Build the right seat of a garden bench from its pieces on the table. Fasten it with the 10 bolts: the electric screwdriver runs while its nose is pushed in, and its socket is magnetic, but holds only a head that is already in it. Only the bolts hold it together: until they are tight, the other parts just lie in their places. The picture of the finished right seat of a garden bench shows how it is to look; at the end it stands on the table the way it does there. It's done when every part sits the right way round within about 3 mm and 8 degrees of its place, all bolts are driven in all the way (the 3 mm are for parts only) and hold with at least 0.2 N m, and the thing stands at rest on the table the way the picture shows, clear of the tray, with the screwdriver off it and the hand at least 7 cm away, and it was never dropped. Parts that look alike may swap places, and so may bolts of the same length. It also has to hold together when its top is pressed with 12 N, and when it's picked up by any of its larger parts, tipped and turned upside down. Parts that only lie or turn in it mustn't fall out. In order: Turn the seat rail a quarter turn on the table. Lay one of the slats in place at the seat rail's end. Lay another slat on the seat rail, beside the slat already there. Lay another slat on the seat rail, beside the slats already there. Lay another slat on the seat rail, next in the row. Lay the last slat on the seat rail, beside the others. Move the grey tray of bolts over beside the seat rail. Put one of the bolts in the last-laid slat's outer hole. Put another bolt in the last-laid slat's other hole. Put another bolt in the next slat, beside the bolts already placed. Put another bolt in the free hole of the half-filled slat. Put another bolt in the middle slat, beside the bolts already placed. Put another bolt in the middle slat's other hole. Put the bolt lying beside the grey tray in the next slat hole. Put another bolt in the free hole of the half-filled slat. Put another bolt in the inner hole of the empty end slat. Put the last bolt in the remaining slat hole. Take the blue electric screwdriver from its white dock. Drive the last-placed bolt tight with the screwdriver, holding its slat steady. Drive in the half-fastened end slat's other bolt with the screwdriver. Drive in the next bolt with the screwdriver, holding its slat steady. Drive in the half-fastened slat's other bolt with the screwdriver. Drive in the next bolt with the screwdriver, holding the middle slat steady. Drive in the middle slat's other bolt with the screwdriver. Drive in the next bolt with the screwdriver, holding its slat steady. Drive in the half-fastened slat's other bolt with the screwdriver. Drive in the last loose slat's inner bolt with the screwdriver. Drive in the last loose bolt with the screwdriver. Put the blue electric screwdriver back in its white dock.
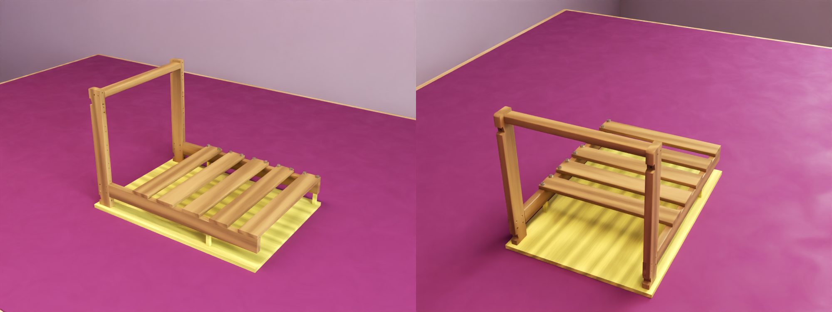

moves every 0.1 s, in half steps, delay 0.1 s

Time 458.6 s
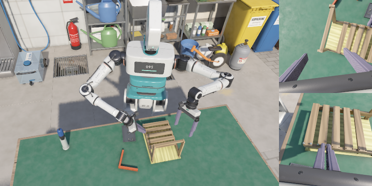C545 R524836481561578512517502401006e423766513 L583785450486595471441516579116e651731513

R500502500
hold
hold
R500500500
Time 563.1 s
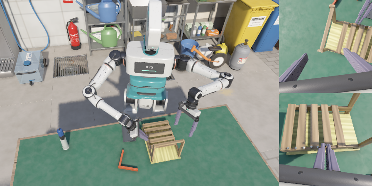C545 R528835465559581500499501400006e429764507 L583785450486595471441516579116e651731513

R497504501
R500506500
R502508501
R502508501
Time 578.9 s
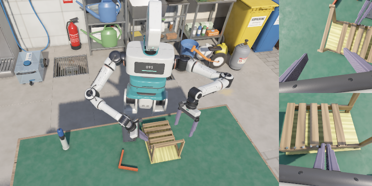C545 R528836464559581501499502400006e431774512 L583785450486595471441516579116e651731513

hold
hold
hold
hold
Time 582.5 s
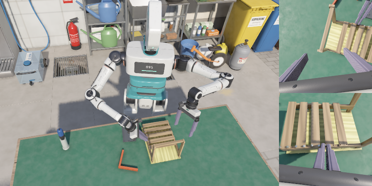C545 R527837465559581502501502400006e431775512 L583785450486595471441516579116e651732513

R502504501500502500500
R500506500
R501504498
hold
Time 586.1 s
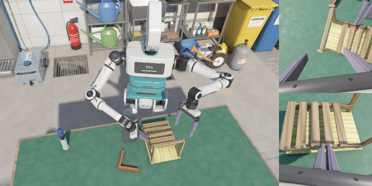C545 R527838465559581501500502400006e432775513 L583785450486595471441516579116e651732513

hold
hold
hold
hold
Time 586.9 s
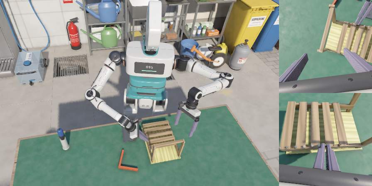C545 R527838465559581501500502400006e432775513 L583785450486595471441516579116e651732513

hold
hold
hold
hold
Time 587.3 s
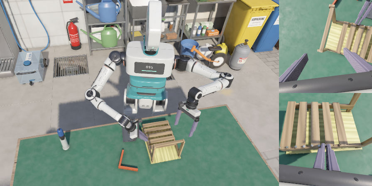C545 R527838465559581501500502400006e432775513 L583785450486595471441516579116e651732513

hold
hold
hold
hold
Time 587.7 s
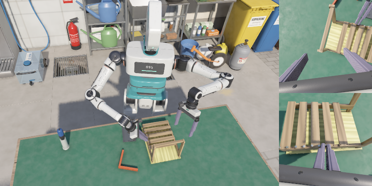C545 R527838465559581501500502400006e432775513 L583785450486595471441516579116e651732513

hold
hold
hold
hold
hold
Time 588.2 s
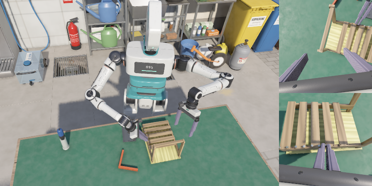C545 R527838465559581501500502400006e432775513 L583785450486595471441516579116e651732513

hold
hold
hold
hold
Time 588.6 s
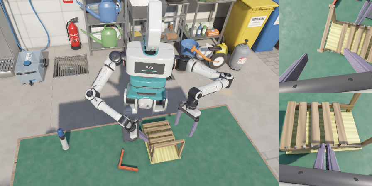C545 R527838465559581501500502400006e432775513 L583785450486595471441516579116e651732513

hold
hold
hold
hold
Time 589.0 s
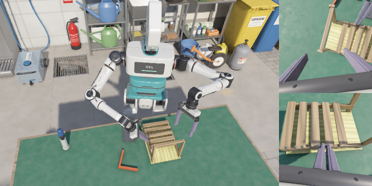C545 R527838465559581501500502400006e432775513 L583785450486595471441516579116e651732513

hold
hold
hold
hold
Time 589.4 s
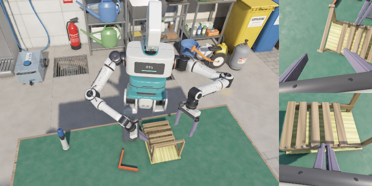C545 R527838465559581501500502400006e432775513 L583785450486595471441516579116e651732513

hold
hold
hold
hold
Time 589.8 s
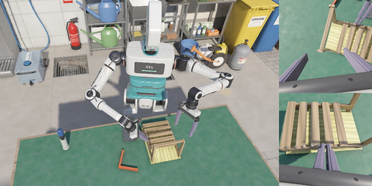C545 R527838465559581501500502400006e432775513 L583785450486595471441516579116e651732513

hold
hold
hold
hold
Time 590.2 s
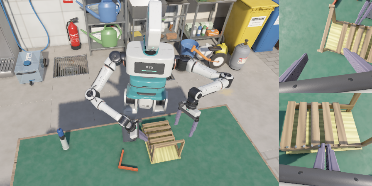C545 R527838465559581501500502400006e432775513 L583785450486595471441516579116e651732513

hold
hold
hold
hold
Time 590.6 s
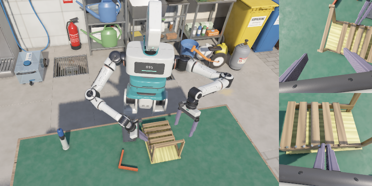C545 R527838465559581501500502400006e432775513 L583785450486595471441516579116e651732513

hold
hold
hold
hold
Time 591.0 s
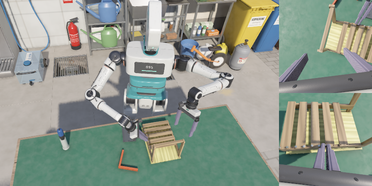C545 R527838465559581501500502400006e432775513 L583785450486595471441516579116e651732513

hold
hold
hold
hold
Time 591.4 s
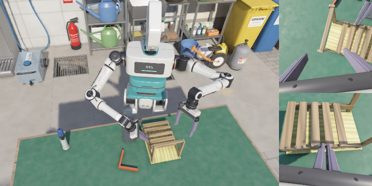C545 R527838465559581501500502400006e432775513 L583785450486595471441516579116e651732513

hold
hold
hold
hold
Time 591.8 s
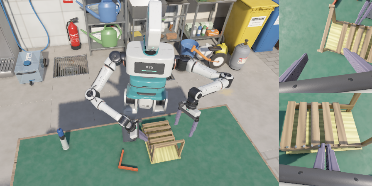C545 R527838465559581501500502400006e432775513 L583785450486595471441516579116e651732513

hold
hold
hold
hold
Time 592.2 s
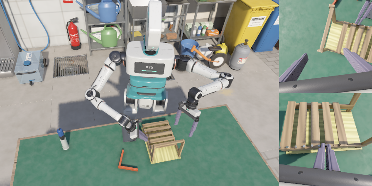C545 R527838465559581501500502400006e432775513 L583785450486595471441516579116e651732513

hold
hold
hold
hold
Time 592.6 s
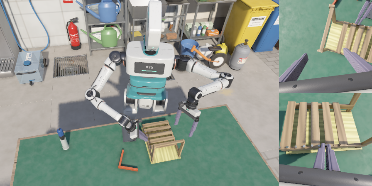C545 R527838465559581501500502400006e432775513 L583785450486595471441516579116e651732513

hold
hold
hold
hold
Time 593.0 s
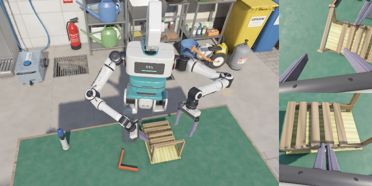C545 R527838465559581501500502400006e432775513 L583785450486595471441516579116e651732513

hold
R500496500
R500494500
R500492500
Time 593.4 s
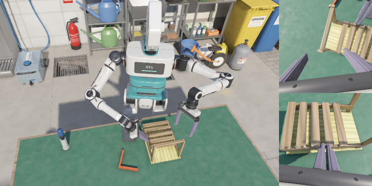C545 R527837465559581501500502400006e431775513 L583785450486595471441516579116e651732513

R500490500
R501490498
R499492497
R501496496
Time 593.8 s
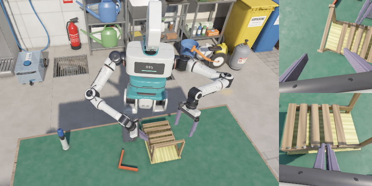C545 R527835465559581501500502400006e431775512 L583785450486595471441516579116e651732513

R501498496
hold
hold
hold
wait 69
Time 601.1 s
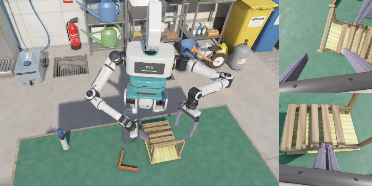C545 R528835464559581501500502400006e431774512 L583785450486595471441516579116e651732513

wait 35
R500500500496500501500
R501502498494500500500
R501504498492500499500
R501502498488500498500
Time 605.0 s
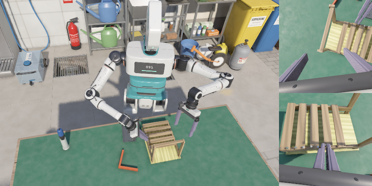C545 R528835464559581499500498400006e431774512 L583785450486595471441516579116e651732513

R500502500490500498500
R500502500492500499500
hold
hold
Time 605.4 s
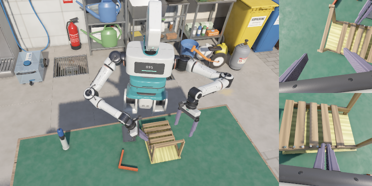C545 R528835464560580493500491400006e429775514 L583785450486595471441516579116e651732513

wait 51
R500502500
R500504500
R500506500
R500508500
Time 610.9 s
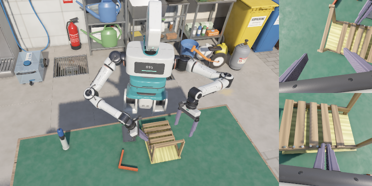C545 R528836464560580493500491400006e429775514 L583785450486595471441516579116e651732513

R500508500
R500508500
R500506500
R500504500
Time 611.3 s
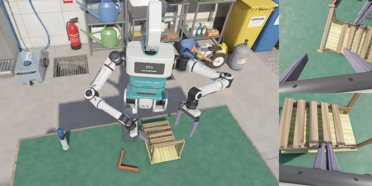C545 R528837464560580493500491400006e429776515 L583785450486595471441516579116e651732513

hold
hold
hold
R500502500
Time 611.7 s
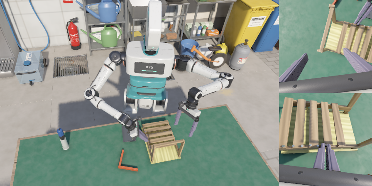C545 R528838464560580493500491400006e429776515 L583785450486595471441516579116e651732513

hold
hold
hold
hold
hold
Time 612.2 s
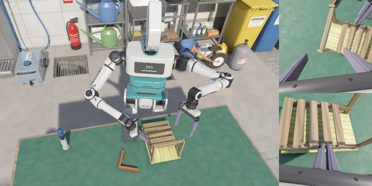C545 R528838464560580493500491400006e429776515 L583785450486595471441516579116e651732513

hold
hold
hold
hold
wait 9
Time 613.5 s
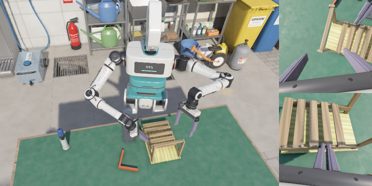C545 R528838464560580493500491400006e429776515 L583785450486595471441516579116e651732513

hold
hold
hold
hold
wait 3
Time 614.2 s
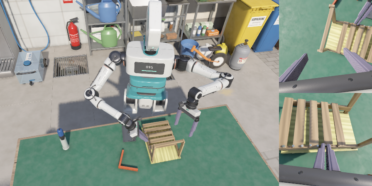C545 R528838464560580493500491400006e429776515 L583785450486595471441516579116e651732513

hold
hold
hold
hold
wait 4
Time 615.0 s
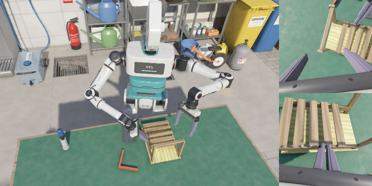C545 R528838464560580493500491400006e429776515 L583785450486595471441516579116e651732513

hold
hold
hold
hold
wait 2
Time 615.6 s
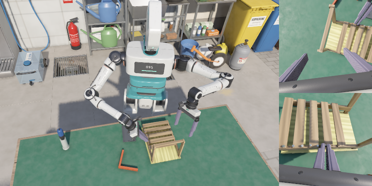C545 R528838464560580493500491400006e429776515 L583785450486595471441516579116e651732513

hold
hold
hold
hold
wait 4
